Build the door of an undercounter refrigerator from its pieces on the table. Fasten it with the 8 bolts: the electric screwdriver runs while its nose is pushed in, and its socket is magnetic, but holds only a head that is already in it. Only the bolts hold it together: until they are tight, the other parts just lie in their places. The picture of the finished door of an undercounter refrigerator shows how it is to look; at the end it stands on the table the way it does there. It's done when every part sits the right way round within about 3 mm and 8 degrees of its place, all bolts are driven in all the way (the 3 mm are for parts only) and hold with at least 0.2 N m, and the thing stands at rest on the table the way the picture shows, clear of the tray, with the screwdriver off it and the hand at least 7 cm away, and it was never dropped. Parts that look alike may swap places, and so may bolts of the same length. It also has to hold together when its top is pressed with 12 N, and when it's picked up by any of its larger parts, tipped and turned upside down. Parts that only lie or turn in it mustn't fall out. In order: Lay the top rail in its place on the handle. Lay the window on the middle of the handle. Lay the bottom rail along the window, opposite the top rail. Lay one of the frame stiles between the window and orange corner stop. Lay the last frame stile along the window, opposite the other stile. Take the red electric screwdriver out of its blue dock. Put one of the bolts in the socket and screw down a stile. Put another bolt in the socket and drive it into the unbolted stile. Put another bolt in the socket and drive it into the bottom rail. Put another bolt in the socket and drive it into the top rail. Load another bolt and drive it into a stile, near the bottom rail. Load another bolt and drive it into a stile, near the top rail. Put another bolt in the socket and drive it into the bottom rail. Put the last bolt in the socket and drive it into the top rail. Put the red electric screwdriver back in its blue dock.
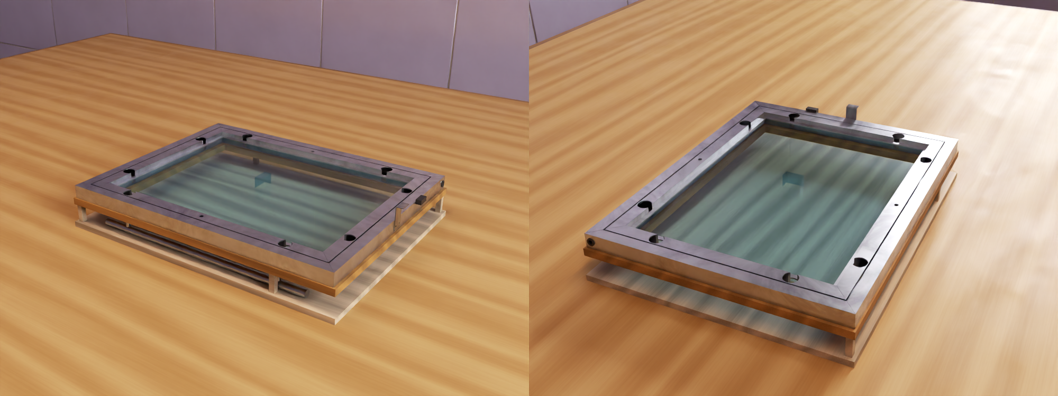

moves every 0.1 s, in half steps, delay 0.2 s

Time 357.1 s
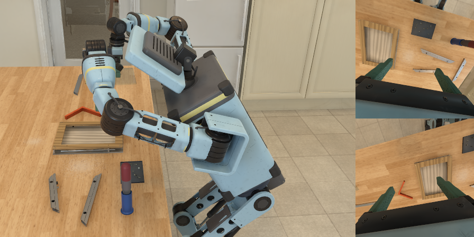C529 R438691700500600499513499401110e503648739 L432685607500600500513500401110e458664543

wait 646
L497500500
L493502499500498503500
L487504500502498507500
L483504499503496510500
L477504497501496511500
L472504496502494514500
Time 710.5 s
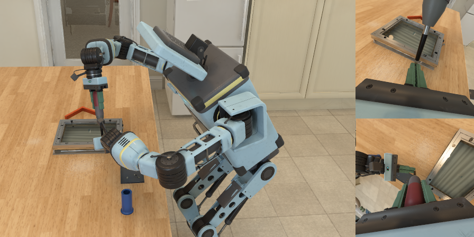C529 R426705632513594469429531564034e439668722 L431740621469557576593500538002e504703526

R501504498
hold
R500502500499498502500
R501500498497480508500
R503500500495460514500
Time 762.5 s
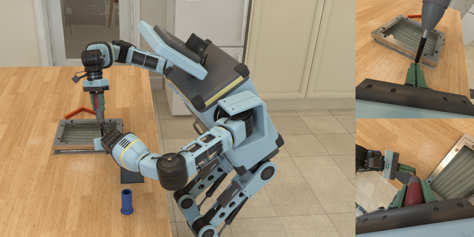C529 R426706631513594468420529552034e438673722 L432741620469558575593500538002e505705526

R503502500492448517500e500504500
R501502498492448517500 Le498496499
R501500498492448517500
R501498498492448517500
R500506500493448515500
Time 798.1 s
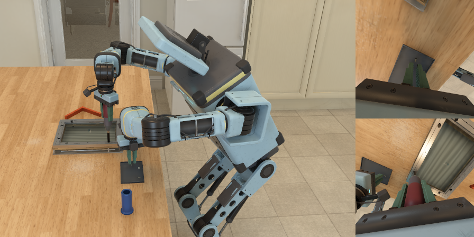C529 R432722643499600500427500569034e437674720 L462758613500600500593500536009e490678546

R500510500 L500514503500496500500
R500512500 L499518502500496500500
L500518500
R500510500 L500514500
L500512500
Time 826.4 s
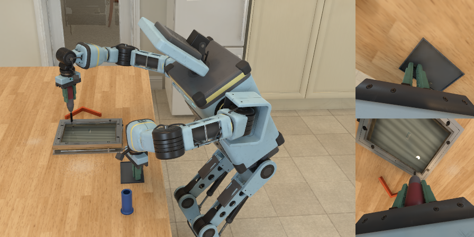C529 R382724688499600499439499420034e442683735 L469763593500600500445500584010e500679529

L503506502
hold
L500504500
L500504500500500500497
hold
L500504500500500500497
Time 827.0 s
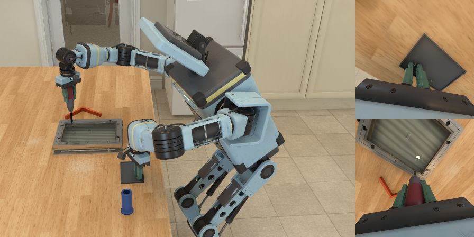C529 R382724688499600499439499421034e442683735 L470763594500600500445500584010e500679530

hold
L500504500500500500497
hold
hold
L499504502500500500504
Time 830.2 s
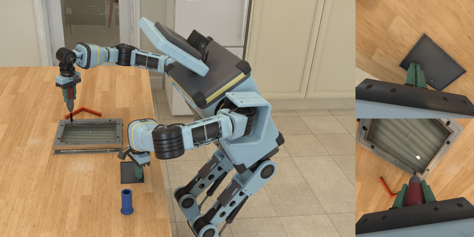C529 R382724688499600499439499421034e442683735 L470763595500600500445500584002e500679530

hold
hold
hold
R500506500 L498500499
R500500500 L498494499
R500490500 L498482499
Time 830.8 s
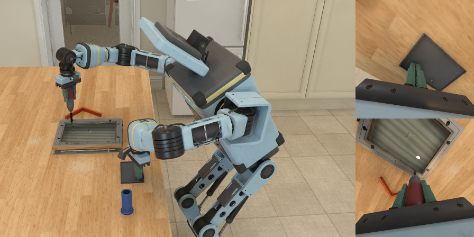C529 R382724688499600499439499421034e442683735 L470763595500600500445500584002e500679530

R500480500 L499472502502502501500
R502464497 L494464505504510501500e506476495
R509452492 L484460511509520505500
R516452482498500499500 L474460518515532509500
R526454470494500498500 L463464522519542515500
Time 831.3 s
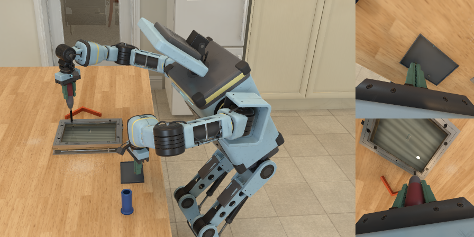C529 R382719688500600499439499421034e442681734 L469756595499600502450497586002e501675529

R537458455492500497500 L454472530524554521500
R547464446491500495500 L449474536526564528500e511518486
R556470435489500494500 L445476538527568534500
R561476425486500495500 L442478539526568538500
R563482422488500493500 L445484535524566541500
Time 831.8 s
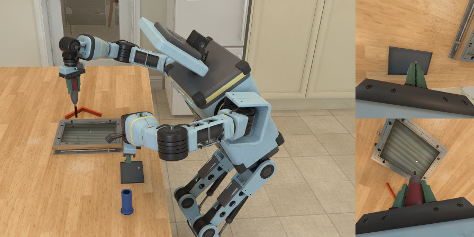C529 R392707677502600493439496421034e441678733 L458747603488596526499474596002e504676525

R563478422486500495500 L444482533522564547500
R564480421486500495500 L446484534521560552500
R564482421485500493500e492496478 L446486534518556555500
R566486422485500493500 L449488534517552556500e501554506
R562488427486500495500 L455490531515546552500
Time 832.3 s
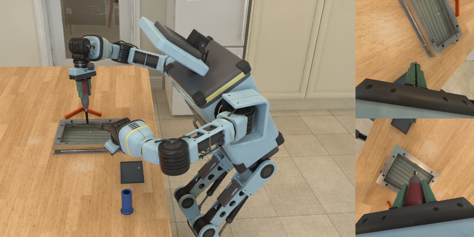C529 R409702655507598481439489422034e440677729 L442743613475579556564470571002e506688524

R556492432489500494500 L462490526512536547500
R547502443489500494500 L473498522507526536500
R537504453491500495500 L482496514506518525500
R527506465494500498500 L490498510505510514500
R517510478
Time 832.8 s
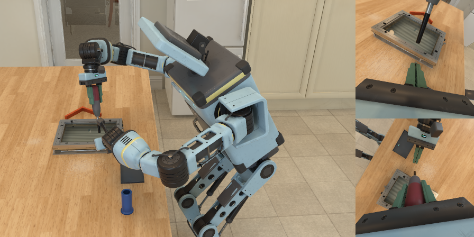C529 R424701637512595470438484423034e437677722 L432740620469560574591497540002e505702527

R509512489 L500500500499500502500
R504510495498500499500
R501506498 L500500500
L500500500
hold
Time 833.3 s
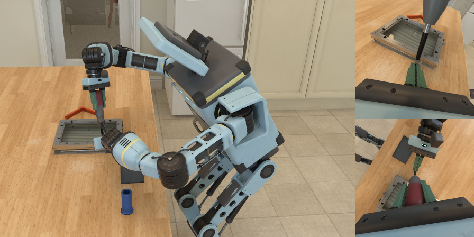C529 R427704633513594468438483423034e437679720 L431740621469558575593500538002e505704527

R500498500
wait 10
R500498500
R500502497
R501506496
R501506496
R501504498
R501504498
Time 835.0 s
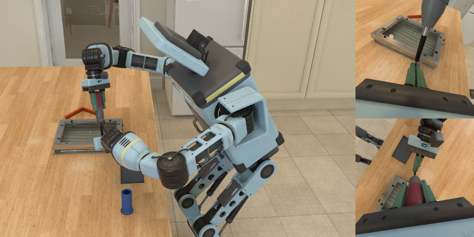C529 R427705632513594468438483423034e436680720 L431740621469558575593500538002e505704527

R501504498501504498500
R501502498503524492500
R500500500505542486500 L500498500
R500500500506550482500
R500500500506552482500
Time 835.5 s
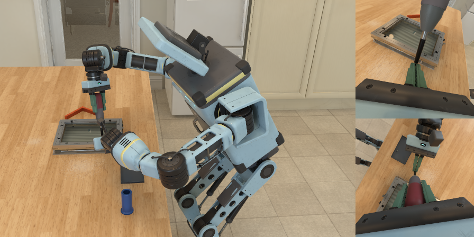C529 R427707631513594469432485428034e436680719 L431741621469558575592500538002e505704527

R500500500508552483500
R500500500508552483500e502488501
R500500500508552483500
R500500500508552483500 L500498500502500501500
R500500500508552481500
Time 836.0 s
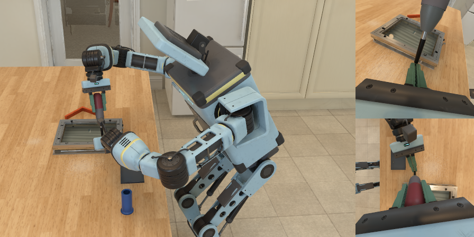C529 R427707631513594468405502469034e437679720 L431740621469558575593500538002e505704528

R498498499509552482500
R500498500508550483500
R500498500508550483500e502488501
R500496500506552482500
R500496500508552481500
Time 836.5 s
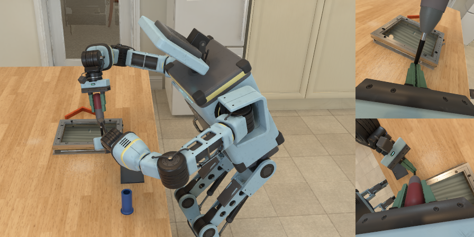C529 R427707631513594469403519518034e437678720 L431740621469558575593500538002e505704528

R500500500508550481500
R500498500507546485500
R500496500505528491500
hold
hold
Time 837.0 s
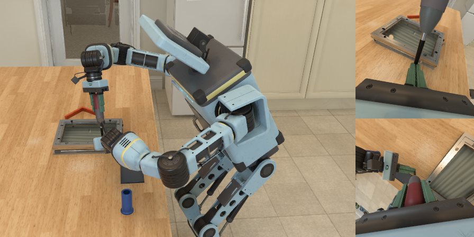C529 R426707631513594469426530561034e437676720 L431740621469558575593500538001e506704528

R500498500
hold
hold
hold
hold
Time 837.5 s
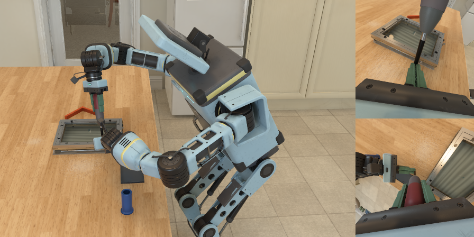C529 R426707631513594469429530564034e437675720 L431740621469558575593500538001e506704528

hold
hold
hold
hold
hold
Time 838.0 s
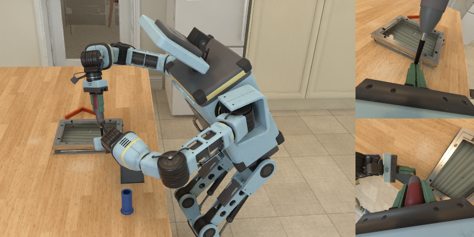C529 R426707631513594469429531564034e437675720 L431740621469558575593500538001e506704528

hold
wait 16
L500502500500500500514
L500502500500500500508
hold
hold
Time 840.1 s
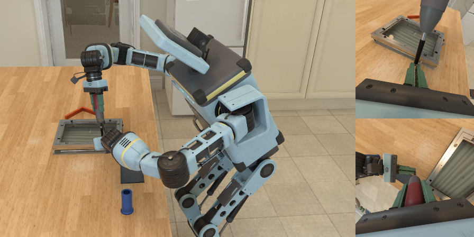C529 R426707631513594469429530564034e437675720 L431740621469558575593500538012e506704528

hold
R499494502
R499490504
R498484506
R499480512 L503500500500498497500
R501476521502500501500 L508500499497494490500
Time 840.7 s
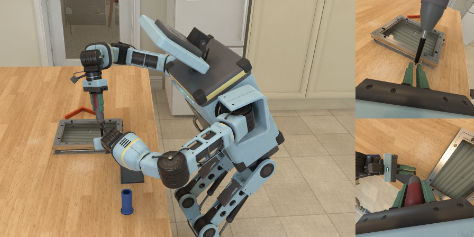C529 R426706631513594469429531564034e437675720 L431741621469558575593500538009e506704528

R505478536506500502500 L515502497496488482504
R509484553508500503500 L524504496495478471500
R514492567509500505500 L532506495494468459500e492440494
R517500579514500505500 L541506494490458451500
R519508586516500505500 L547510491486452446500
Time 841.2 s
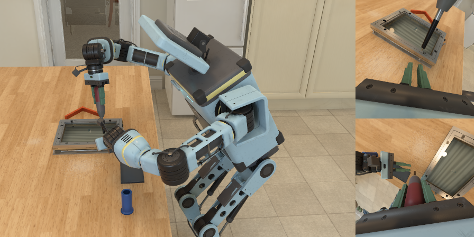C529 R427701639512596473429527565034e439673725 L435741620470564571588489547013e505699527

R521516584516500505500 L553514488487446445500
R521516584515500507500 L553514488486440446500
R522518586515500507500 L554516489484436449500e481448521
R521518584515500507500e539506558 L555516492481434452500
R520522579514500505500 L556516490479430456500
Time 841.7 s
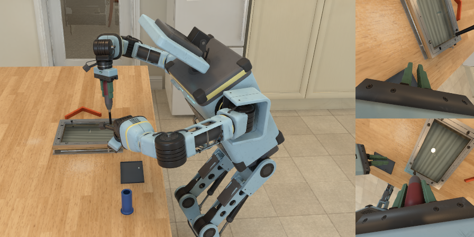C529 R432704662506599486428514568034e446673741 L447744617477584550544463582013e502683527

R518522568512500504500 L559516490476426459500
R515528552510500503500 L557520489474424465500e474466543
R511530539509500502500 L551524489475428470500
R504528524 L543528490477438477500
R503522510 L537530491481450482500
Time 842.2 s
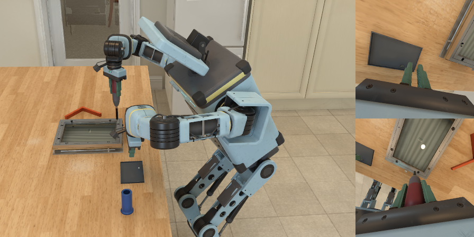C529 R437711681501600498427502569034e456676755 L462749615490598519470478593013e497672536

R500516503 L526528492484464488500
R498510499 L517524498491476493500
L509520502495488496500
L503514500498496499500
R501498498 L500508500
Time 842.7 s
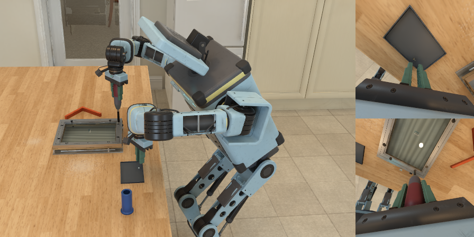C529 R438717684500600500427500569034e458678757 L471756613500600501432499573013e492672544

L500502500
hold
hold
hold
hold
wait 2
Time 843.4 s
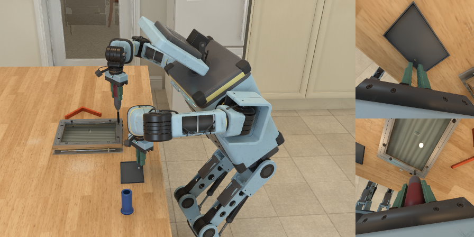C529 R438717684500600500427500569034e458679757 L471758613500600500431500572013e491673544

hold
hold
hold
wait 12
R499500502
R497502500
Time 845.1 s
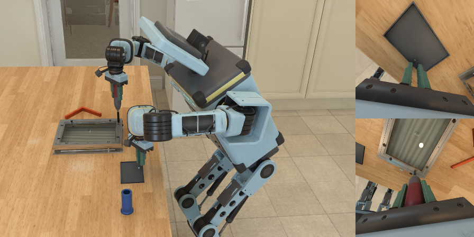C529 R438717684500600500427500569034e458679757 L471758613500600500431500572013e491673544

R497504500
hold
R500504500
R500504500
R500504500
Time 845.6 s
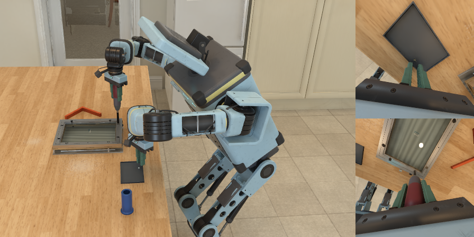C529 R437718684500600500427500569034e458679757 L471758613500600500431500572013e491673544

R500504500
hold
R500502500
R500502500
R500504500
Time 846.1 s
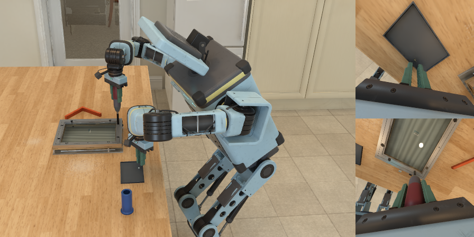C529 R437720684500600500427500569034e458679757 L471758613500600500431500572013e491673544

R500504500
R500504500
R500506500
R500508500
hold
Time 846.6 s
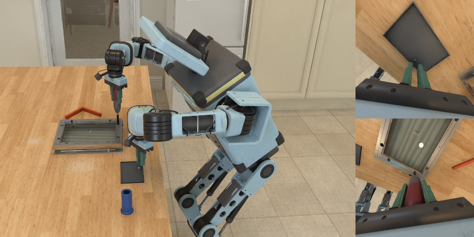C529 R437722684500600500427500569034e458680758 L471758613500600500431500572013e491673544

R500498500
hold
hold
hold
hold
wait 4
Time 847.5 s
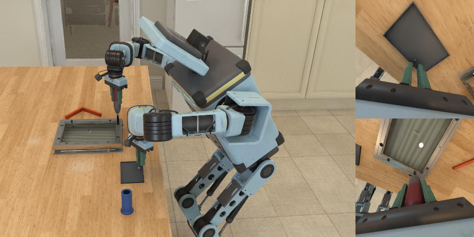C529 R437722684500600500427500569034e458680758 L471758613500600500431500572013e491673544

hold
R500502500 L497500498
R498506499 L493500492
R501508498 L488502486
R501510498 L485506483
R501510498 L485510486
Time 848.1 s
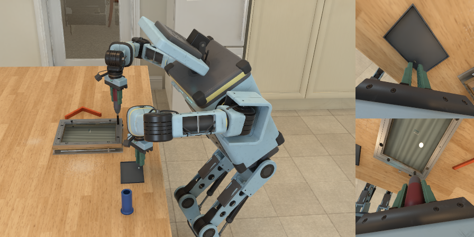C529 R437723684501600500427500569034e458680758 L470758612500600500431500572013e492673544

R500510500 L490512490
L495514496
L498516499
R500508500 L500514500
R500510500 L499508502
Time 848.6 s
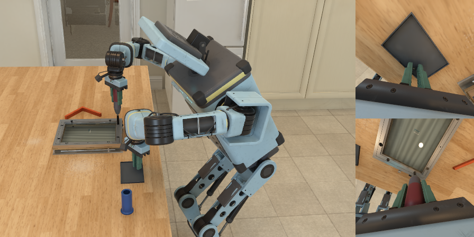C529 R437723684500600500427500569034e458681758 L468761609500600500431500572013e492675542

L499504502
R500510500
hold
L500500500500500500496
hold
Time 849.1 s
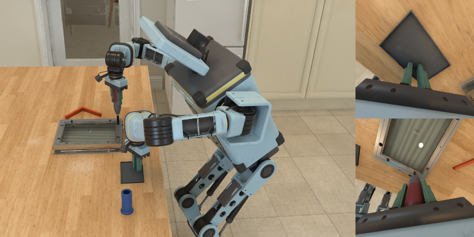C529 R437723684500600500427500569034e458681758 L468763609500600500431500572013e492676543

R500510500 L500500500500500500497
hold
L497500500
hold
L499500502500500500497
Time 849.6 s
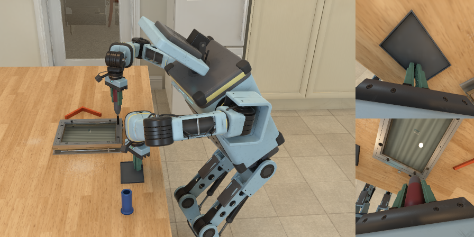C529 R437724684500600500427500569034e458681758 L468763609500600500431500572006e492676543

R500510500 L496500502
L492500501
L489500501500500500504
L487500500500500500490
R500498500 L500500500
